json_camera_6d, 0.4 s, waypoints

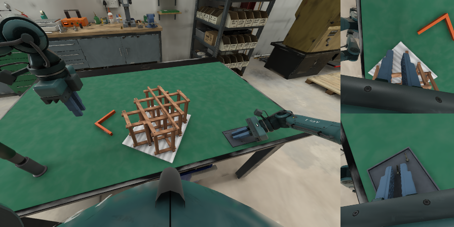R 330 111 636, -77 42 48, 7 -70 71, 13. L -290 -12 398, 0 70 71, -17 -70 69, 16. Base. Head 0 45. Camera 546, 0 -71 -71
{"right": {"position": [0.330, 0.111, 0.636], "rotation": [-0.637, -0.577, -0.511, 0.065, -0.701, 0.710], "gripper": 0.013}, "left": {"position": [-0.290, -0.012, 0.398], "rotation": [-0.985, 0.123, -0.119, -0.171, -0.701, 0.693], "gripper": 0.016}, "base": [0.000, 0.000, 0.000], "head": [0.000, 0.784]}

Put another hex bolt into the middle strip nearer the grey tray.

{"right": {"position": [0.330, 0.110, 0.635], "rotation": [-0.638, -0.577, -0.511, 0.066, -0.701, 0.710], "gripper": 0.000}, "left": {"position": [-0.290, -0.012, 0.398], "rotation": [-0.985, 0.122, -0.119, -0.171, -0.701, 0.693], "gripper": 0.016}, "base": [0.000, 0.000, 0.000], "head": [0.001, 0.784]}
